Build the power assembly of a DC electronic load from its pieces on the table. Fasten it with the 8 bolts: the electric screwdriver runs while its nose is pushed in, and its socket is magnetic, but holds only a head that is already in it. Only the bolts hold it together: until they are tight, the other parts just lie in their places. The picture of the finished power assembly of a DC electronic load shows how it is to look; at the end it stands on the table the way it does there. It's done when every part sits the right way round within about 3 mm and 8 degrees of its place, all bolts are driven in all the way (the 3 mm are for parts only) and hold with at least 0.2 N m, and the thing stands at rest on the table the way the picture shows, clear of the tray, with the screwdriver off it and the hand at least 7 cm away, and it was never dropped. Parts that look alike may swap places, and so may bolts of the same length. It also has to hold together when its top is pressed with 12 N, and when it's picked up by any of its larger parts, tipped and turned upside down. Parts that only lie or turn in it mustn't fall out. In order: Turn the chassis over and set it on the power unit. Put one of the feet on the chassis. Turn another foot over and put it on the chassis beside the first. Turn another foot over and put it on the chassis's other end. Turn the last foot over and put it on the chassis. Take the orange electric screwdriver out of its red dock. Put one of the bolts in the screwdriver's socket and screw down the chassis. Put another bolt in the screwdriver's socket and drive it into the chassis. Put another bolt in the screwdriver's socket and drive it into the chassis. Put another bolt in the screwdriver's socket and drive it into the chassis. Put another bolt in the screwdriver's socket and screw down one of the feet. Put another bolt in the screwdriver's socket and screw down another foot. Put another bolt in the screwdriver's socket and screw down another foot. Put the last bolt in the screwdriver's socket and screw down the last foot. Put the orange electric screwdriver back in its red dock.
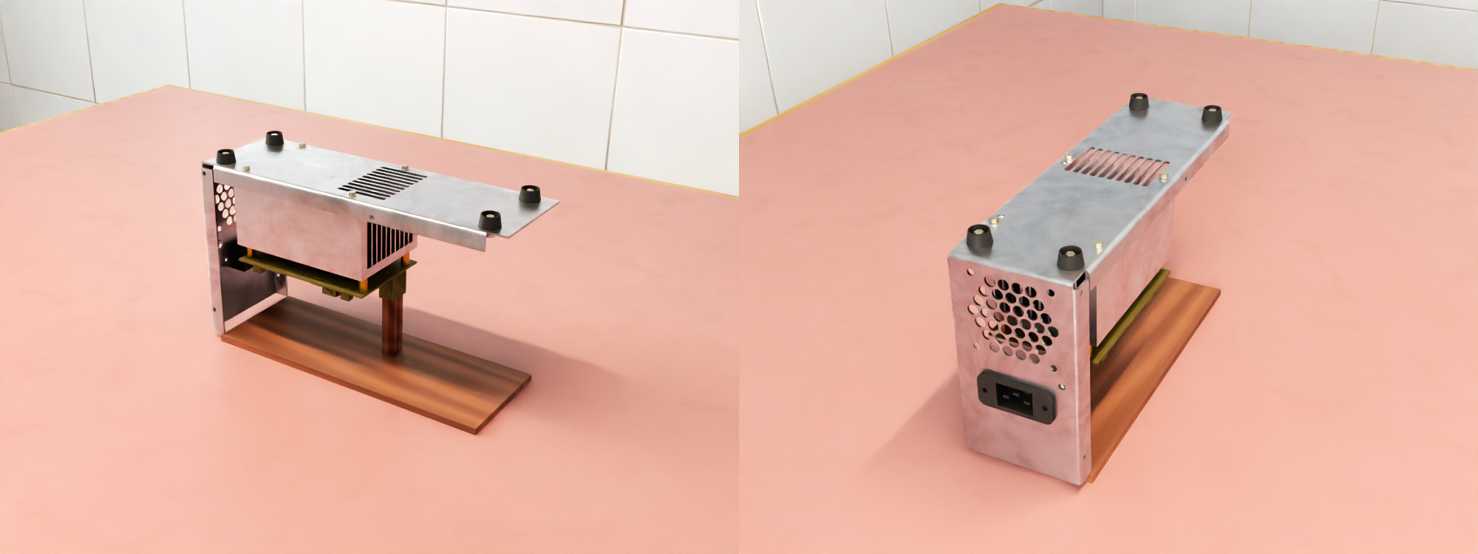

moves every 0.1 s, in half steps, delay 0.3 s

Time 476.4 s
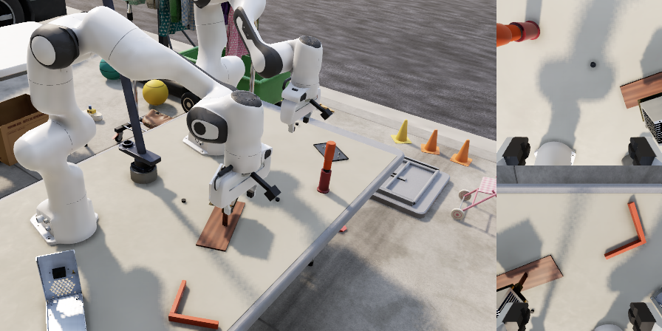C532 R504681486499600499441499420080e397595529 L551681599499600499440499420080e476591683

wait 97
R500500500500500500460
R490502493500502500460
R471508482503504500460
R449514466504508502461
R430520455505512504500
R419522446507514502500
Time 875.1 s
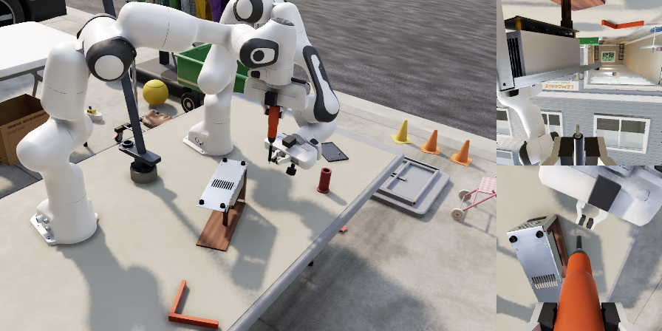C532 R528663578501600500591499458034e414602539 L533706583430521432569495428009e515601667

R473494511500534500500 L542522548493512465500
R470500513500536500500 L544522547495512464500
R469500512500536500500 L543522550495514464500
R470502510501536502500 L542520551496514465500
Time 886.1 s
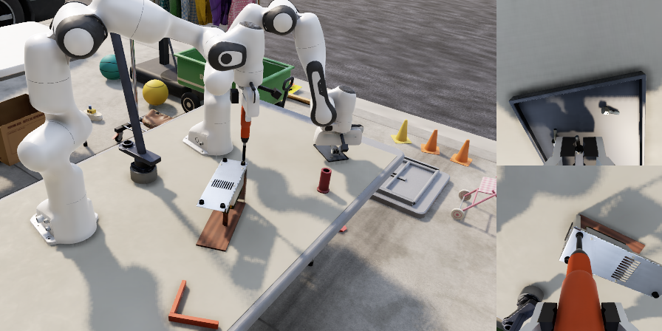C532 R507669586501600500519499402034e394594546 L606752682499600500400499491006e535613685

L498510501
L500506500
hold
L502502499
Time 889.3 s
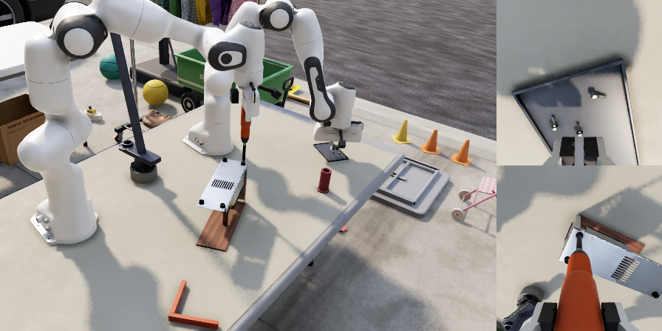C532 R507669586501600500519499402034e394594546 L606748682499600500400499498007e532610686

hold
hold
hold
hold
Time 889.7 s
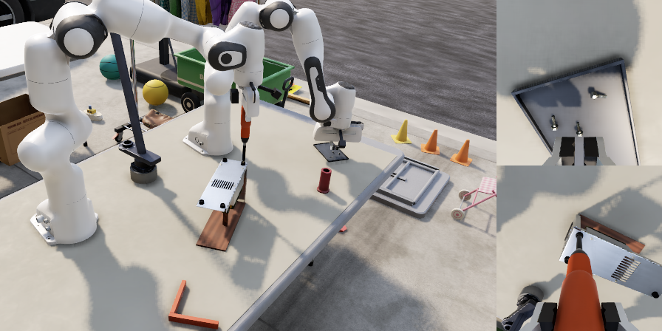C532 R507669586501600500519499402034e394594546 L606748682499600500400499498007e532610686

hold
hold
hold
hold
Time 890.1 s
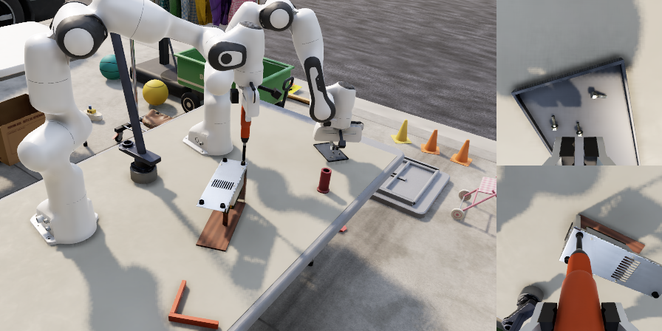C532 R507669586501600500519499402034e394594546 L606748682499600500400499498007e532610686

hold
hold
hold
hold
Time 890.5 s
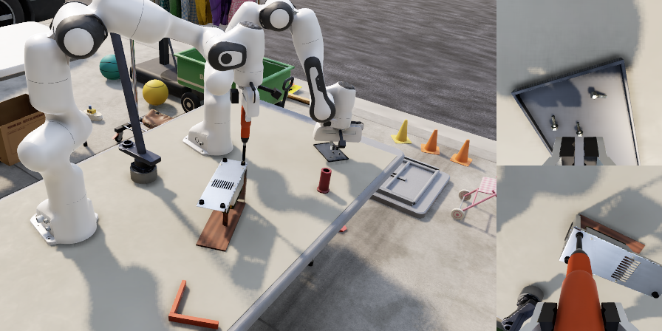C532 R507669586501600500519499402034e394594546 L606748682499600500400499498007e532610686

hold
hold
hold
hold
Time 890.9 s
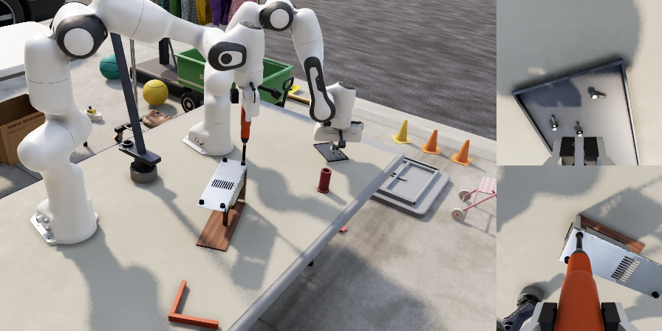C532 R507669586501600500519499402034e394594546 L606748682499600500400499498007e532610686

hold
hold
hold
hold
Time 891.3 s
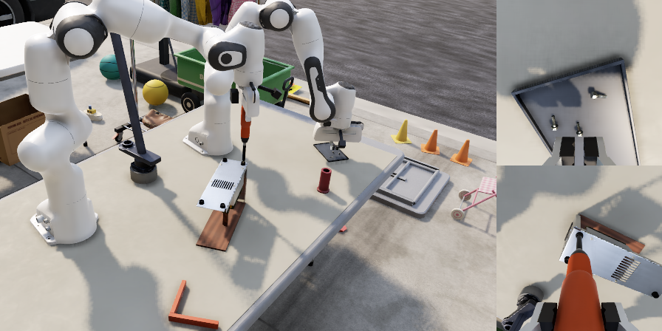C532 R507669586501600500519499402034e394594546 L606748682499600500400499498007e532610686

hold
hold
hold
hold
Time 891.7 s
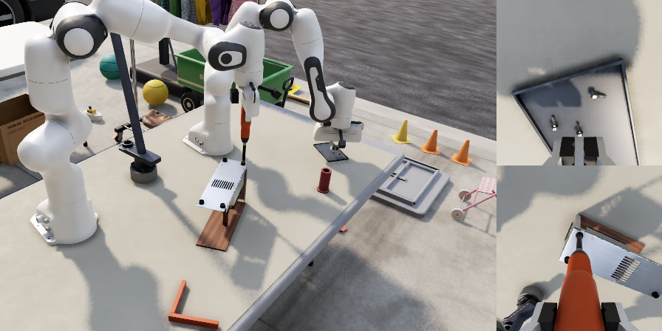C532 R507669586501600500519499402034e394594546 L606748682499600500400499498007e532610686

hold
hold
hold
hold
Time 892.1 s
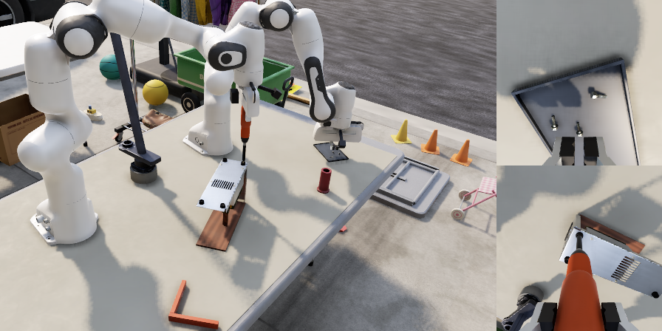C532 R507669586501600500519499402034e394594546 L606748682499600500400499498007e532610686

hold
hold
hold
R500502500 L500500500500498500500
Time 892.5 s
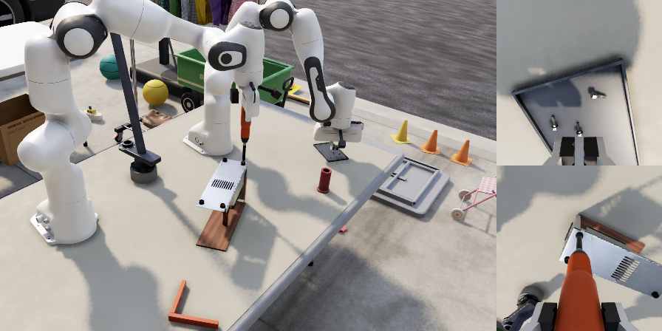C532 R507669586501600500519499402034e394594546 L606748682499600500400499498007e532610686

R500498500 L502506499500488500500
R500496500 L503512500500478500500
R500494500 L503518500500476500500
R498494501 L502520503500480500500
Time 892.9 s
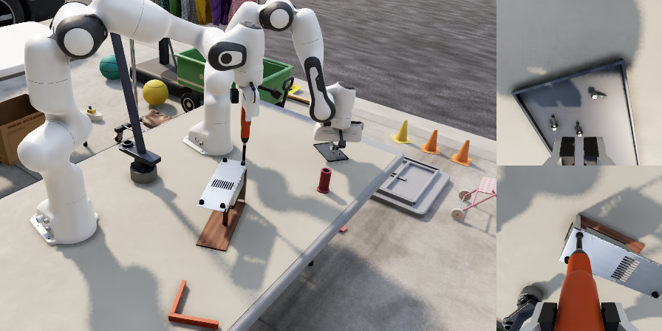C532 R507669586501600500519499402034e394594546 L606748682499600500400499497007e532610686

L502516499500488500500
R500498500 L499512498
L502506499
R500500500 L500508500
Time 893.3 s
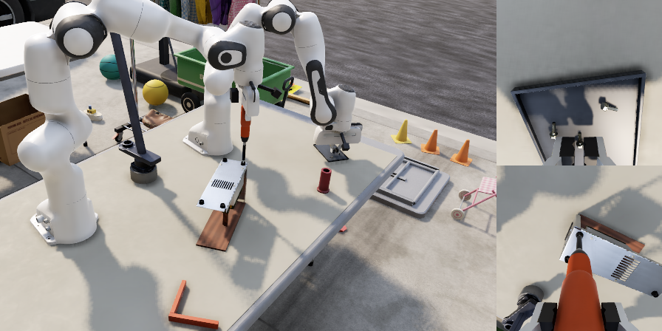C532 R507668586501600500519499402034e394594546 L606751682499600500402499481007e534612685

R499502498 L500506500
R500502500 L500506500
R500502500
hold
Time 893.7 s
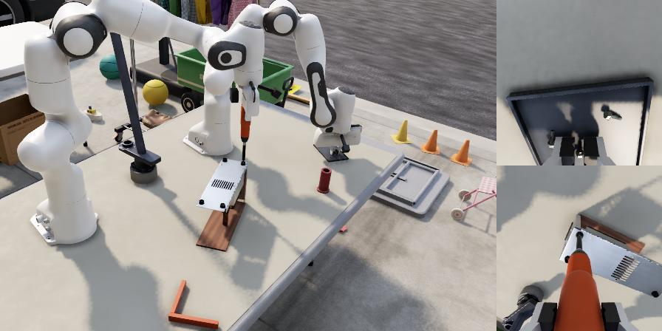C532 R507668586501600500519499402034e394594546 L606753682499600500402499481007e536614685

L498502501
hold
L498504501
hold
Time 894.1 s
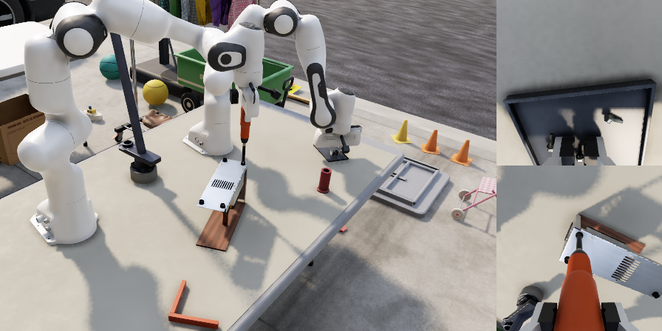C532 R507669586501600500519499402034e394594546 L606754682499600500402499481007e536614685

L500502500500500500493
hold
hold
hold
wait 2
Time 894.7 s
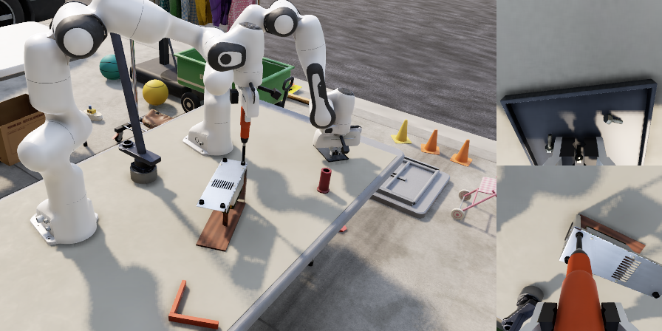C532 R506669586501600500519499402034e394594546 L606754682499600500402499481002e536614685

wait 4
L500500500
L500494500
L501484502
L501476502
L501478502
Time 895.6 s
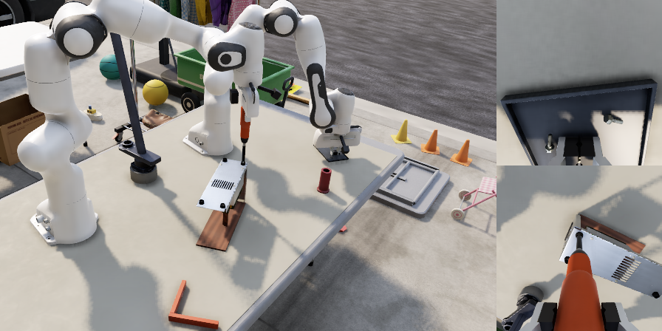C532 R507669586501600500519499402034e394594546 L606754682499600500402499481002e536614685

L500486500
hold
hold
hold
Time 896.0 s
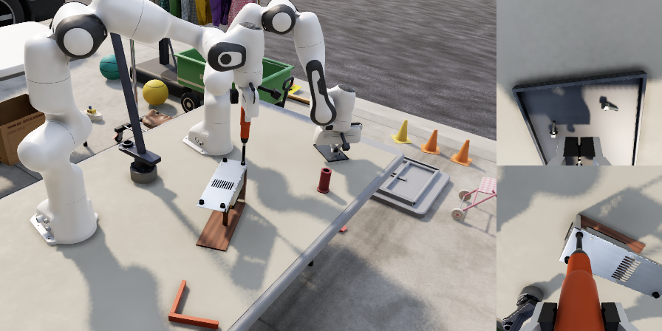C532 R507669586501600500519499402034e394594546 L606750682499600500402499481002e534612685

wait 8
R500494500
R500492500
R502492499
hold
hold
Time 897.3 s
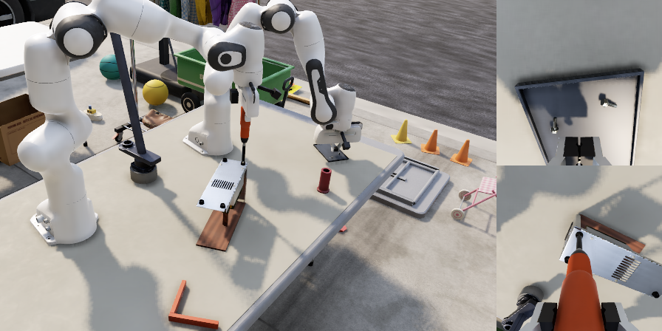C532 R506669586501600500519499402034e394594546 L606750682499600500402499481002e534612685

hold
R500500500
R500502500
hold
R500502500
hold
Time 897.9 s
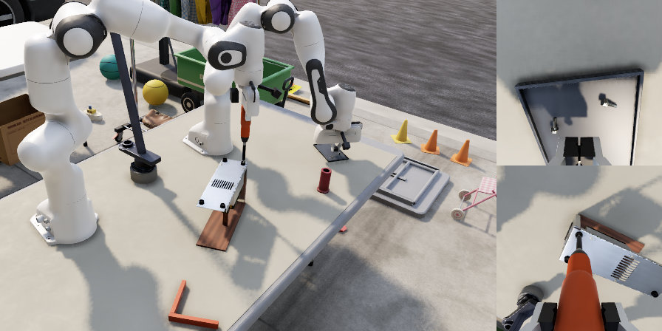C532 R507668586501600500519499402034e394594546 L606750682499600500402499481002e534612685

R500502500
hold
hold
R500504500
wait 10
R500500500
R500496500
R500494500
hold
hold
hold
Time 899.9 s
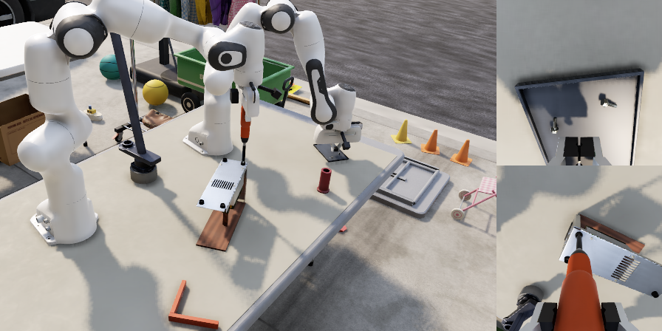C532 R507669586501600500520499402034e394594546 L606750682499600500402499481002e534612685

hold
R500500500
R500502500
R500504500
hold
R500504500
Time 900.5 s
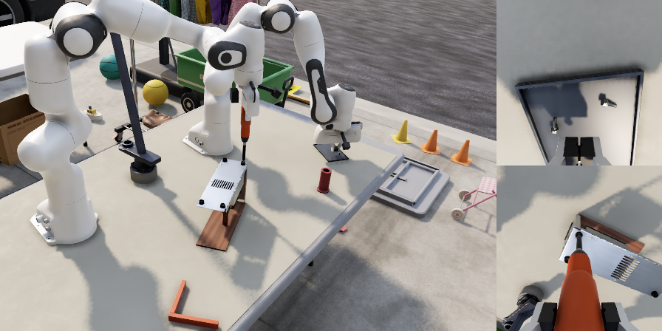C532 R507668586501600500519499402034e394594546 L606750682499600500402499481002e534612685

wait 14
R500502500
R500496500
R500494500
R498494501
hold
hold
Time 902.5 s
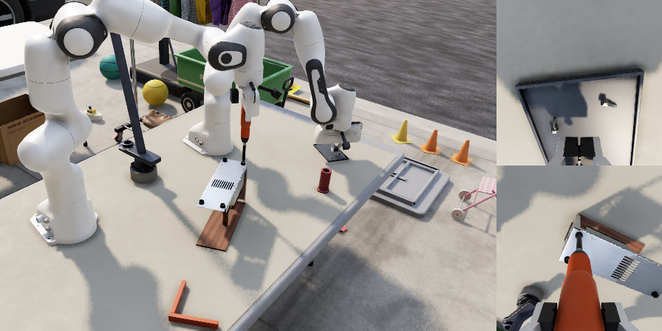C532 R507668586501600500520499402034e394594546 L606750682499600500402499481002e534612685

R500500500
hold
R500502500
hold
R500502500
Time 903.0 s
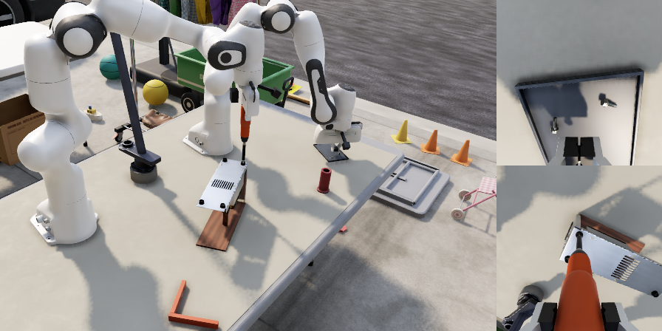C532 R507668586501600500519499402034e394594546 L606750682499600500402499481002e534612685

R500502500
hold
hold
hold
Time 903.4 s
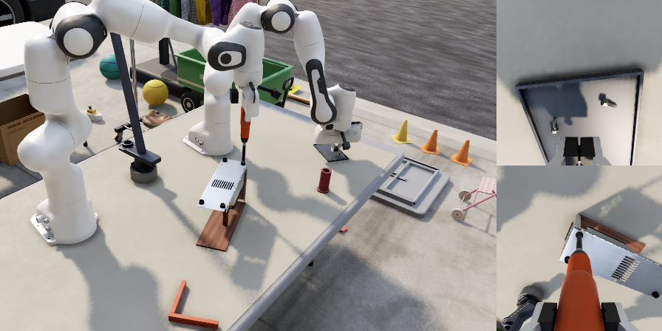C532 R507669586501600499519499402034e394594546 L606750682499600500402499481002e534612685

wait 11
R502500499
R504500499
R504502499
hold
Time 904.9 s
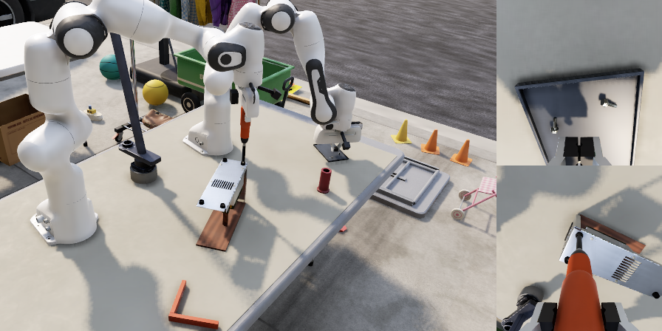C532 R507669586501600500519499402034e394594546 L606750682499600500402499481002e534612685

R501502502
hold
R500502500
R499504498
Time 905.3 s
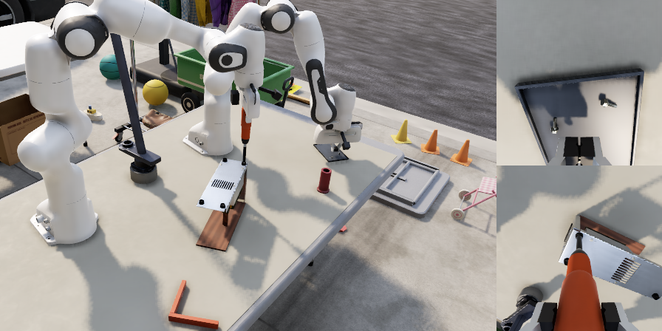C532 R507670586501600500519499402034e395594546 L606750682499600500402499481002e534612685

hold
hold
hold
hold
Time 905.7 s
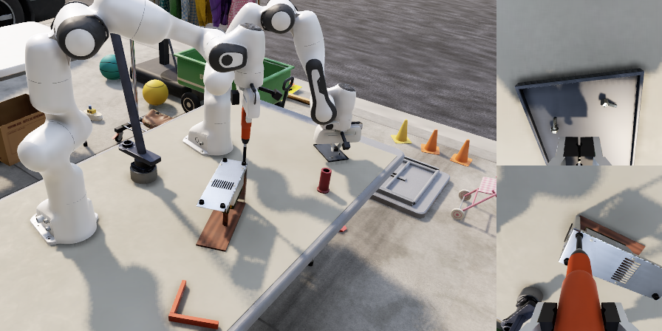C532 R507670586501600500520499402034e395594546 L606750682499600500402499481002e534612685

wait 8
R500502500
R500498500
hold
R497498500
R497500500
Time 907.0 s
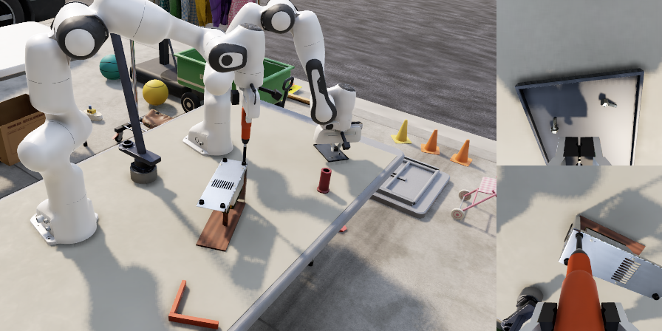C532 R507670586501600500519499402034e395594546 L606750682499600500402499481002e534612685

hold
R500500500
R500500500
R500502500
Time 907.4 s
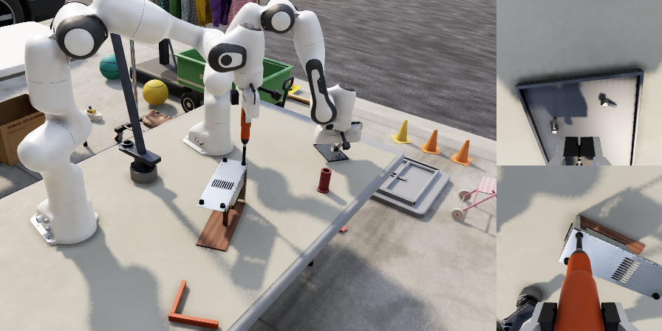C532 R507670586501600500519499402034e395594546 L606750682499600500402499481002e534612685

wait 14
R499502498
R497502500
R496502498
R496502498
R496502498
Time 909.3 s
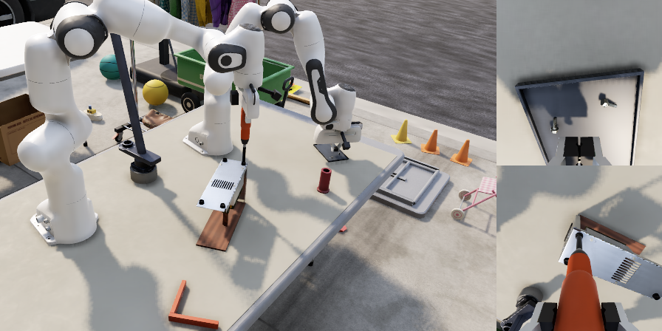C532 R507670585502600500520499402034e395594546 L606750682499600500402499481002e534612685

R496502501
hold
R500500503
R502500503
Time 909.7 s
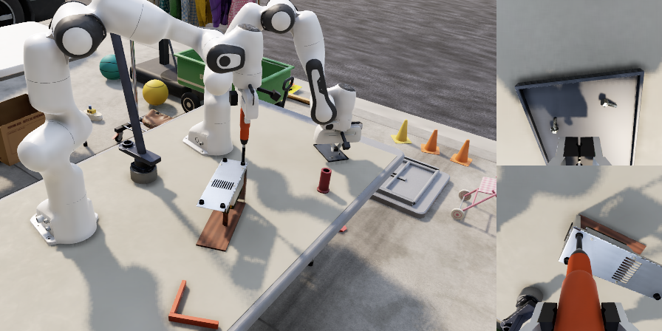C532 R506670585502600500519500402034e394594546 L606750682499600500402499481002e534612685

R504500502
R506500501
R504500499
hold
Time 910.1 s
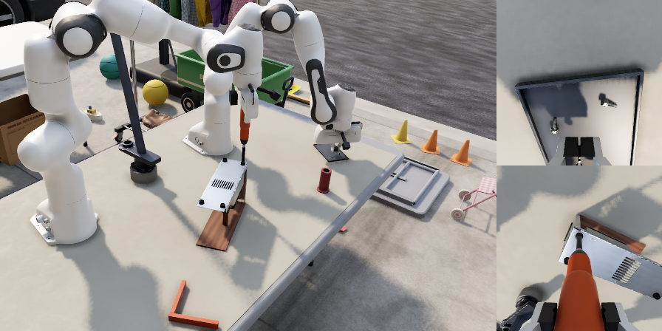C532 R506670586502600499519499402034e394594546 L606750682499600500402499481002e534612685

R499500498
hold
hold
hold
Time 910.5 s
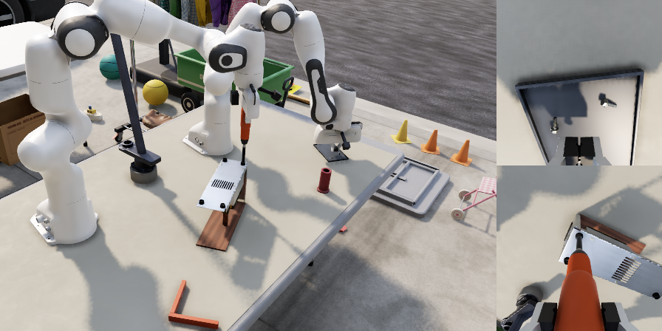C532 R507670586501600499520499402034e395594546 L606750682499600500402499481002e534612685

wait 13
R500502500 L495490494498496501500
L488476484496490505500
R498504501 L478468469492482509500
R497506500 L469474456488474514500
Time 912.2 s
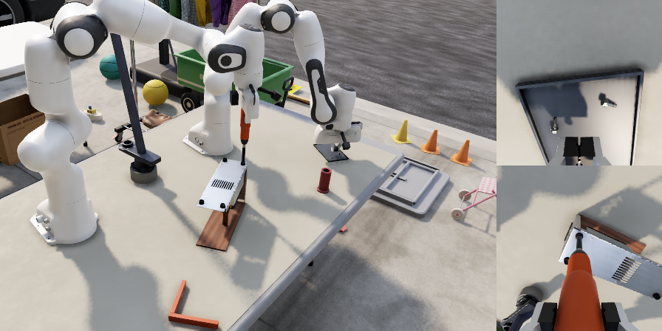C532 R507670585501600500519499402034e394594546 L606750682499600500402499480002e534612685

R498508501 L464478450488470517500
R500510500 L460478448489468519500
R500510500 L460478448490468520500
L461480446490470520500
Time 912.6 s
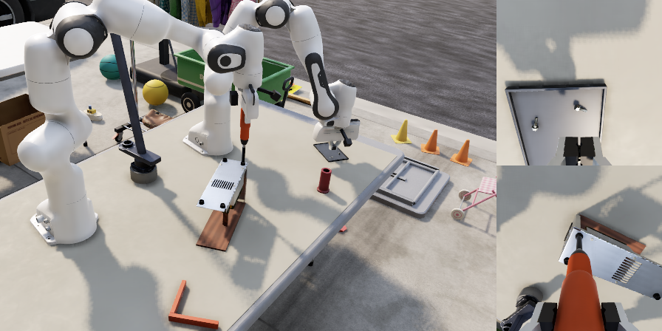C532 R506670586502600500520499402034e394594546 L601744675492599493406490466002e529608685

R498508501 L462482444491470522500
L461480446491470522500
R500508500 L461478446491470524500
R500508500 L461478449493470523500
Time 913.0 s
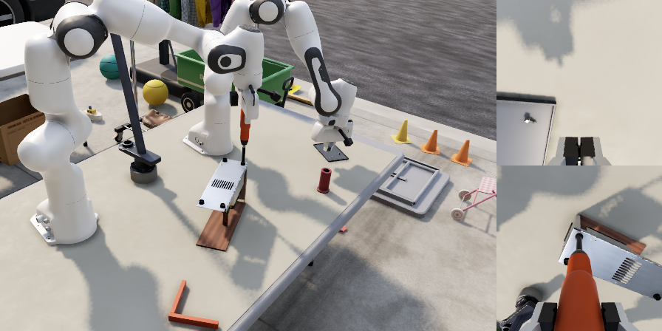C532 R506671586501600499520499402034e394594546 L592740664482597483419475447002e524604683

L463478448494472525500
R497510500 L463478448494472525500
L464476447495472526500
R500508500 L463478448497472525500
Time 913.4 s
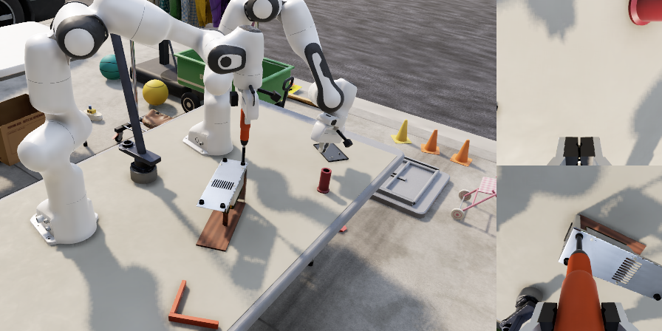C532 R506671586501600499520499402034e395594546 L584736653471592472438460432002e521602681

L463478448498474527500
R500508500 L461478449498474527500
L461478449497476530500
L461480449497476530500
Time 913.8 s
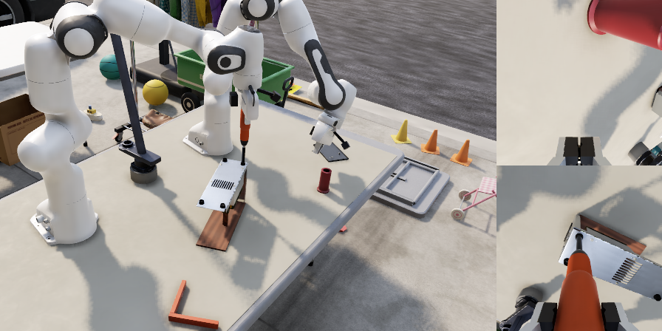C532 R506671586501600499520499402034e394594546 L576731642462585463462449423002e518601679

L461480449500476530500
L463478448500476530500
R500508500 L463478448500478530500
L465478448502478532500
